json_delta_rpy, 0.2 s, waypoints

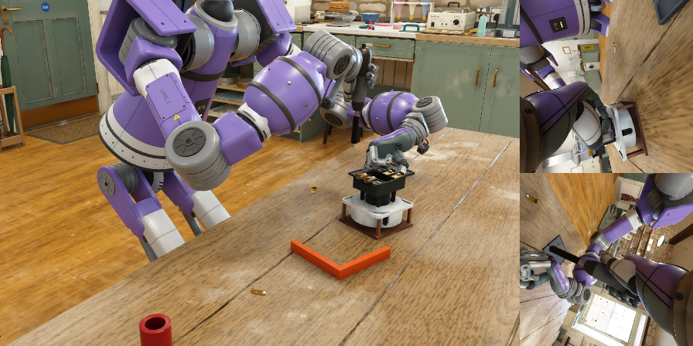R 472 91 1037, 58 74 -34, -80 60 -4, 0, tips 64 96 79, 21 35 80, 6 30 70, -11 30 67. L 505 70 831, 38 -76 -53, 89 45 -1, 0, tips 18 -37 107, 19 -55 108, 6 -44 74, -10 -40 66. Base. Camera 883 -948 1254, -53 77 -36, 82 57 0

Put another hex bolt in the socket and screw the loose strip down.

{"right": {"position": {"x": 20.0, "y": -42.2, "z": -1.0}, "rotation": {"roll": -1.3, "pitch": -1.6, "yaw": -3.0}, "thumb": {"thumb_x": -0.2, "thumb_y": -0.7, "thumb_z": 0.8}, "index": {"index_x": 0.1, "index_y": 0.3, "index_z": -2.3}, "middle": {"middle_x": -0.4, "middle_y": 1.9, "middle_z": -3.5}, "ring": {"ring_x": 0.0, "ring_y": 1.7, "ring_z": -4.4}}, "left": {"position": {"x": -8.8, "y": -15.7, "z": -10.1}, "rotation": {"roll": 0.7, "pitch": -0.1, "yaw": -1.0}, "thumb": {"thumb_x": 0.0, "thumb_y": -2.0, "thumb_z": 0.0}, "index": {"index_x": 0.0, "index_y": 3.3, "index_z": -0.1}, "middle": {"middle_x": -0.1, "middle_y": 0.6, "middle_z": -0.2}, "ring": {"ring_x": 0.0, "ring_y": 0.3, "ring_z": -0.8}}}
